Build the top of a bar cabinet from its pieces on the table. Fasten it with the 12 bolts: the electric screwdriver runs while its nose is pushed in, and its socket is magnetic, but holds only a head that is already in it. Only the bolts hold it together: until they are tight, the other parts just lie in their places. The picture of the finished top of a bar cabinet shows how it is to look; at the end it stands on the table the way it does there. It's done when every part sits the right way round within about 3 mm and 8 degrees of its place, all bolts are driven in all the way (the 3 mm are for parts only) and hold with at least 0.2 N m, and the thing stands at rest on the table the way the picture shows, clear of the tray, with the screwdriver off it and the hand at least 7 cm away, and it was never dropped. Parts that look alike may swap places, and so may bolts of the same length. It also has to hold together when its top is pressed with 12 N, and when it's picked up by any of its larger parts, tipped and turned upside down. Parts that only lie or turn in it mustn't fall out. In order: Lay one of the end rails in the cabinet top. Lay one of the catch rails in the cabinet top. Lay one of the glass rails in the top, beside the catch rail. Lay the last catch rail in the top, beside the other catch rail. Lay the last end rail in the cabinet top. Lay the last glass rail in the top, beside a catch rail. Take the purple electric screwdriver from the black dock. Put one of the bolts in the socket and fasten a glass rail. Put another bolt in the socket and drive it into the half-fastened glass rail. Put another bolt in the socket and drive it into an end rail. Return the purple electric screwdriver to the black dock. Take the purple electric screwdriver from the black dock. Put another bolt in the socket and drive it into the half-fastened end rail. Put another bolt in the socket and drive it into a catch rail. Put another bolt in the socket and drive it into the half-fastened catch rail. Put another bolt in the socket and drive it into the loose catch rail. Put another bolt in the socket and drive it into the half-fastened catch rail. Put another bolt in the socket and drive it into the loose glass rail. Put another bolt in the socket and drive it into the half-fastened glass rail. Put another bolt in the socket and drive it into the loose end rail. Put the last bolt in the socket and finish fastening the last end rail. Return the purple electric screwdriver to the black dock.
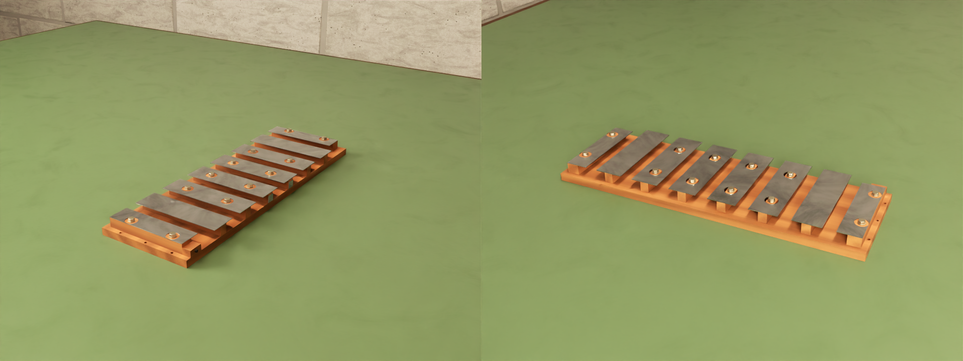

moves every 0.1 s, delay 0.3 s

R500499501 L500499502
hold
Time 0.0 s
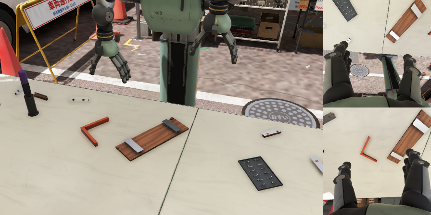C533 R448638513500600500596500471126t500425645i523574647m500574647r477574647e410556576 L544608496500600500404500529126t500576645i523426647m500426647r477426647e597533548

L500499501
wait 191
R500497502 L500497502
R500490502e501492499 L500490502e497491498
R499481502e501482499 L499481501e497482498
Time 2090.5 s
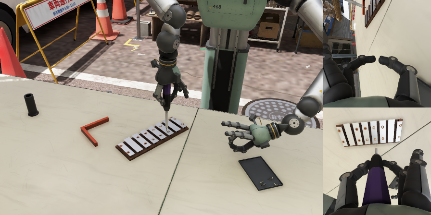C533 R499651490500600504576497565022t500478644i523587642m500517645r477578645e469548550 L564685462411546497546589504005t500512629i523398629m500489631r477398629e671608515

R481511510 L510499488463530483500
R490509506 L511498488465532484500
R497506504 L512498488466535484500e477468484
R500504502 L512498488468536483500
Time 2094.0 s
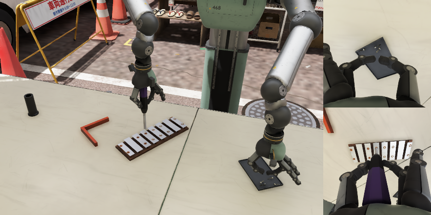C533 R482660497500600504576497566022t500478644i523587642m500517645r477578645e459554557 L588691434501600494404503529005t500512629i523398629m500489631r477398629e619583499

hold
hold
hold
hold
hold
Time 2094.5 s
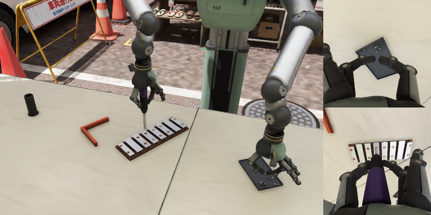C533 R482660497500600504576497565022t500478644i523587642m500517645r477578645e459554557 L588691434501600494404503529005t500512629i523398629m500489631r477398629e619583499

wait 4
R501499501
R502500499
R502500498
R502500500
R501500501
R501501501
R501501501
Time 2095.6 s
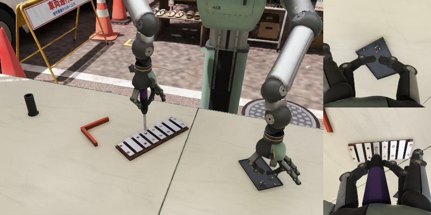C533 R483660496500600504576497565022t500478644i523587642m500517645r477578645e460554556 L588691434501600494404503529005t500512629i523398629m500489631r477398629e619583499

R501500501
R501500500
R501500501
R501501502
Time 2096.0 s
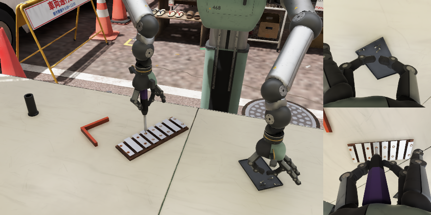C533 R483662496500600504576497565022t500478644i523587642m500517645r477578645e460555556 L588691434501600494404503529005t500512629i523398629m500489631r477398629e619583499

R501502502
R501503501e500508496
R502502500
R501502501e501509497
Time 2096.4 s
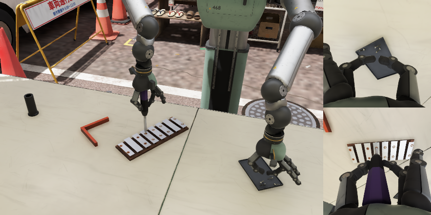C533 R483663496500600504575497566022t500478644i523587642m500517645r477578645e460556556 L588691434501600494404503529005t500512629i523398629m500489631r477398629e619583499

R501502502
R501498502e503498497 L501497501
hold
hold
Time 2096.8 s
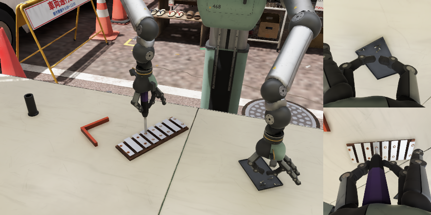C533 R483664496500600504576497565021t500479644i523587642m500518645r477578645e459558556 L588691434501600494404503529005t500512629i523398629m500489631r477398629e619583500

R500499501
hold
hold
hold
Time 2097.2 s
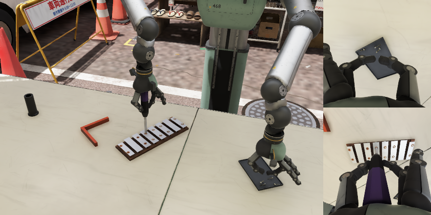C533 R483664496500600504576497565022t500478644i523587642m500518645r477578645e460557555 L588691434501600494404503529005t500512629i523398629m500489631r477398629e618583500

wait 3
R500500502
R500502502
R500503503
R500504503
hold
R500503502
